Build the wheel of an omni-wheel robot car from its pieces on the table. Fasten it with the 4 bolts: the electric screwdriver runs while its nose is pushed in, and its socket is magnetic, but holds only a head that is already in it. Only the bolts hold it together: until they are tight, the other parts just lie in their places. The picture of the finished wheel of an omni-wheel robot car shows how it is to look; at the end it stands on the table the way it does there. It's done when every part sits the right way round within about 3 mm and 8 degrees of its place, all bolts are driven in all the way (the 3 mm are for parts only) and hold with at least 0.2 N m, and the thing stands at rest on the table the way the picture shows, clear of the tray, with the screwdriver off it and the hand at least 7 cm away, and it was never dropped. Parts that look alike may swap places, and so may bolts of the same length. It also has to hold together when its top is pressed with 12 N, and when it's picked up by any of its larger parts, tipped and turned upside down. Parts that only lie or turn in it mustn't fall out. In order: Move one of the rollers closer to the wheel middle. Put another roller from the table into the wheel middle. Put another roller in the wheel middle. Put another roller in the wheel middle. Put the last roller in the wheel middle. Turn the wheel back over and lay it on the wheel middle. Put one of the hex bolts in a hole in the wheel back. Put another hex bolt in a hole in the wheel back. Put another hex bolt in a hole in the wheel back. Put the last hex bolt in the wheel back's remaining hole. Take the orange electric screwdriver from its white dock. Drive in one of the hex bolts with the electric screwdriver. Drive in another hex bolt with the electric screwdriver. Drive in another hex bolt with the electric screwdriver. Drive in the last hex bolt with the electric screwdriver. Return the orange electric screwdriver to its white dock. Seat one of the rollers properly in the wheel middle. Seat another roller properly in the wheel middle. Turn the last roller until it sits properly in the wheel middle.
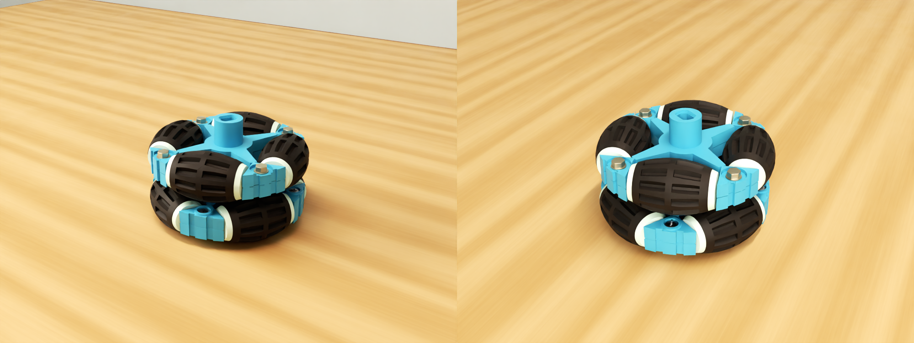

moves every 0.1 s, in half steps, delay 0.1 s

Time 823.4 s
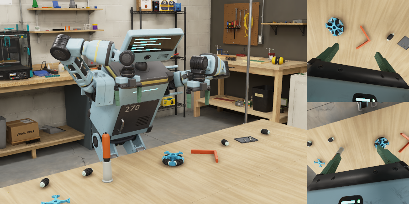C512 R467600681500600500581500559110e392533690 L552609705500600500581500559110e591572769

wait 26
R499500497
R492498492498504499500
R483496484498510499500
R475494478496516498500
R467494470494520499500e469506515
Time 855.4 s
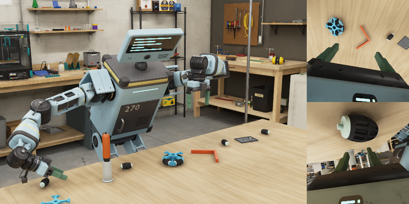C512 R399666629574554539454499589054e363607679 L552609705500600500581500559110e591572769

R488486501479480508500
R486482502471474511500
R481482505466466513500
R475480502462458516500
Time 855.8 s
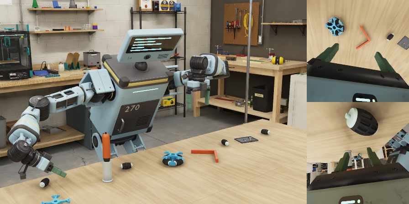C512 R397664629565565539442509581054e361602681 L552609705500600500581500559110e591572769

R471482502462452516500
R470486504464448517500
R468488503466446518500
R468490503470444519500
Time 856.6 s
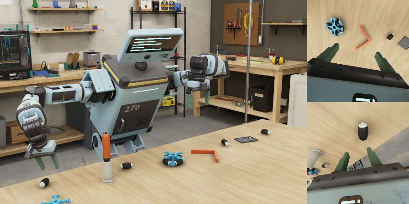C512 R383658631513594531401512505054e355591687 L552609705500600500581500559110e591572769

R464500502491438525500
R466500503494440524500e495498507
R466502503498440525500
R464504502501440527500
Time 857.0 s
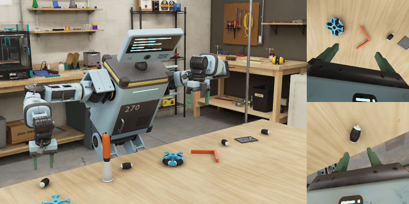C512 R375658632483596523409494459054e354589688 L552609705500600500581500559110e591573769

R464504502505440528500
R467506501509442530500
R469510502512444532500
R469512502516446533500
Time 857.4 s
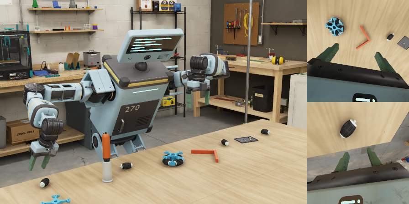C512 R367659632455589512440480422054e354588689 L552609705500600500581500559110e591573769

R471514502520446535500
R473516501524450535500
R474516499524454535500
R477518498523462532500
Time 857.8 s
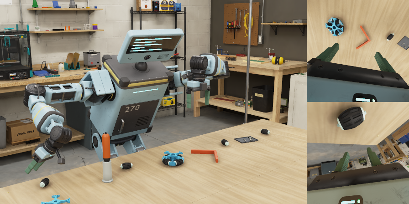C512 R360662632431573500482483403054e355590687 L552609705500600500581500559110e591573769

R482518501520470529500
R487516501516478522500
R489510500511484516500
hold
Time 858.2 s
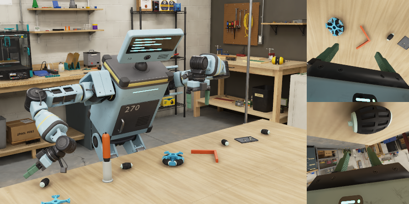C512 R356666632418557492509498400054e357595685 L552609705500600500581500559110e591573769

R500502500501498503500
hold
hold
hold
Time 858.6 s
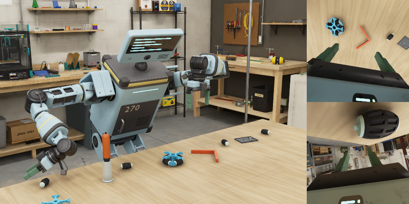C512 R355666632416554490512500401054e357596685 L552609705500600500581500559110e591573769

hold
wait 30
R500492500496504494500
R502484501488508488500
R504484500478512480500
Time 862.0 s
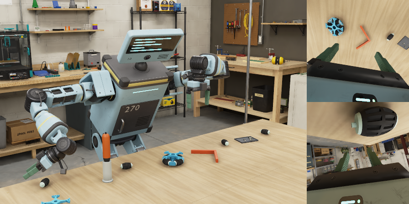C512 R355665632418556490510497401054e357595685 L552609705500600500581500559110e591573769

R508488497473518471500
R511490496469526462500
R513492495466532459500
R517496492468536458500
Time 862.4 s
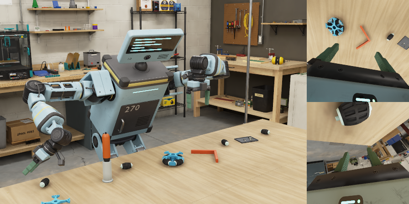C512 R357663632432572488490475404054e354586689 L552609705500600500581500559110e591573769

R519498491471538457503
R519500491474540456500
R519502491476542455496
R519504491480544456500
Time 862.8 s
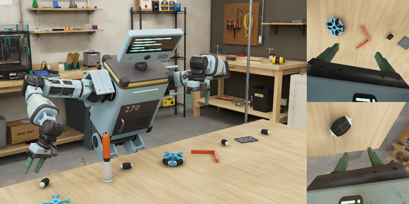C512 R362663630455589488453465419057e352579694 L552609705500600500581500559110e591573769

R521504492484544456500e489498519
R521504492489546456500
R521504492491546457500
R521506492495548456500
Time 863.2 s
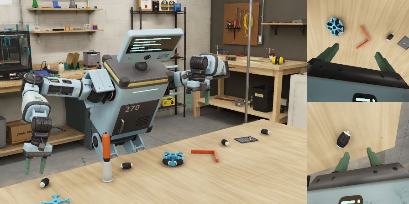C512 R367664628483598489419480446053e350578698 L552609705500600500581500559110e591573769

R521506492500548456500
R521508492503548458500
R522510494508546458500
R521510496510544458500
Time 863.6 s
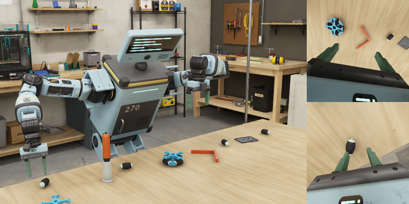C512 R372665626512599490403510480053e349579700 L552609705500600500581500559110e591573769

R519510495511542461503
R517512496513538466500
R514514498513530471500
R513518499508518482496
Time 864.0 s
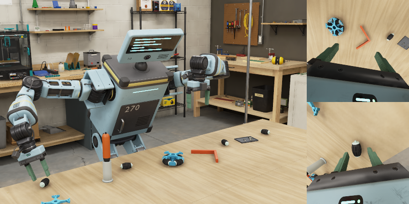C512 R376668625536593492408537512056e349583699 L552609705500600500581500559110e591573769

R513522499502506495490
R509520500
R505514498500498500496
R503508499
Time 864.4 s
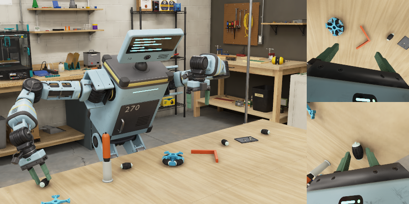C512 R379672625541591492411542518042e349585697 L552609705500600500581500559110e591573769

R503504499500500500460
R502502501500500500460
R502502501500500500490
R500502500500500500490
R500502500502500501490
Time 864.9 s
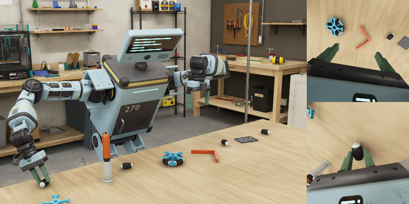C512 R379672625541591492411542517032e349586696 L552609705500600500581500559110e591573769

hold
R500502500500500500500
hold
hold
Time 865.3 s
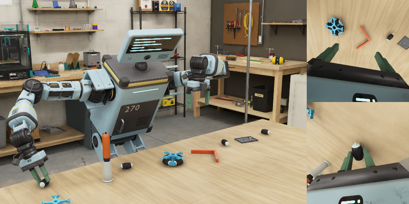C512 R379672625541591492411542518032e350586696 L552609705500600500581500559110e591573769

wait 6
R500502500500500504500
R500502500504500517500
R500502500507500529500e503502493
R499504502507500534500
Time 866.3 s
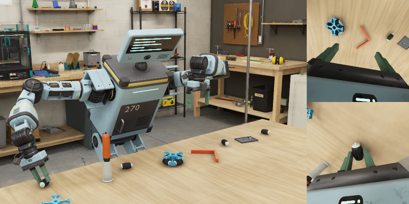C512 R379672625536593493409536518032e350585696 L552609705500600500581500559110e591573769

R497504501507500534500
R497504501507500534500
R497502501507500534500
R497502501509500534500
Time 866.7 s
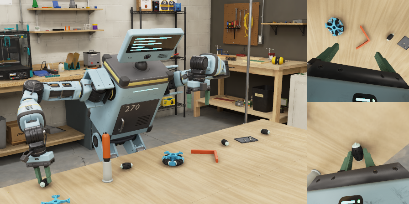C512 R379673625511599498402511519032e351586693 L552609706500600500581500559110e591572769

R497502501509500534500
R498502499507500534500
R500502500506500531500
R500502500503500523500
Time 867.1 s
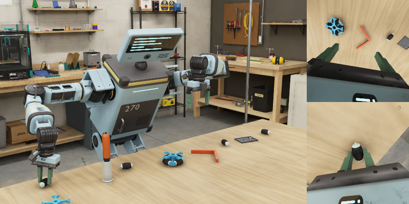C512 R378673625484599504403484519032e355591688 L552609705500600500581500559110e591572769

R498500499502500514514
R498500499502500505508
hold
hold
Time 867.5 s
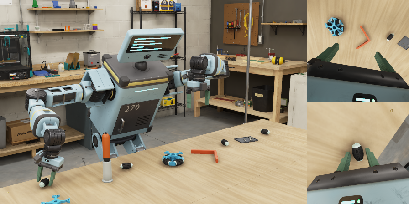C512 R378673625472596506406471519046e357594685 L552609705500600500581500559110e591572769

hold
hold
R500500500500500500504
hold
